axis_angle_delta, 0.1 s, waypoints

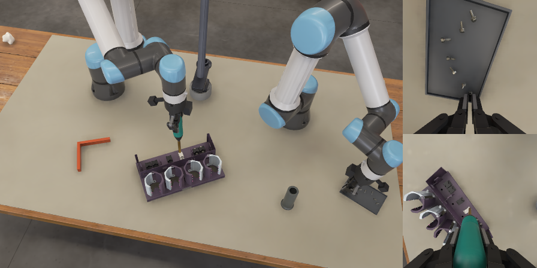R 355 -14 975, -1 0 -100, -100 8 1, 36. L 387 635 791, -5 -19 -98, 97 -25 0, 6. Camera 1122 219 2011, -58 -11 -81, -19 98 0

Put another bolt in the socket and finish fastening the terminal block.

right position: -0.1 0.2 0.1; rotation: -0.66 -0.10 -0.74 0.8; gripper: 2.6
left position: 0.0 0.2 0.0; rotation: 0.24 0.04 0.97 0.2; gripper: 0.8
